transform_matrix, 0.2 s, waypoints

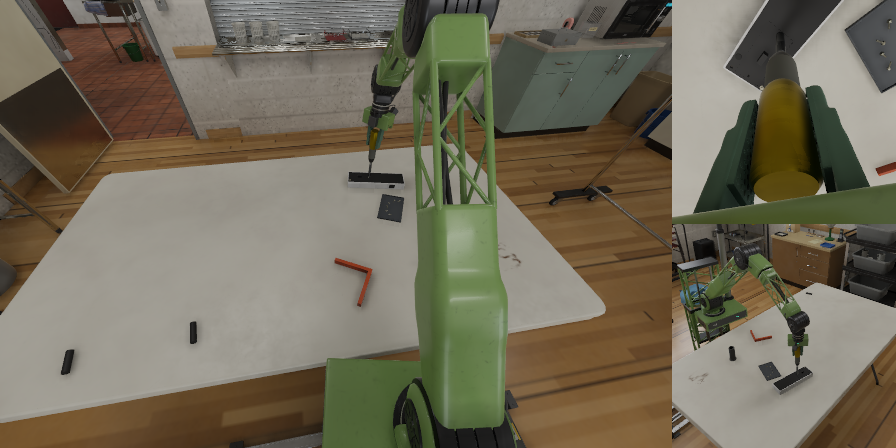R 950 79 194, -8 8 -99, -62 -79 -2, 34. Base. Head 2 48. Camera 19 197 747, 67 2 -74, 3 -100 0
matrix: 0.784 -0.615 -0.078 0.950 -0.610 -0.788 0.082 0.079 -0.112 -0.016 -0.994 0.194; gripper: 0.034
base: 0.000 0.000 0.000
head: 0.034 0.836

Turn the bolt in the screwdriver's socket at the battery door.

matrix: 0.784 -0.616 -0.078 0.949 -0.610 -0.788 0.082 0.079 -0.112 -0.016 -0.994 0.195; gripper: 0.000
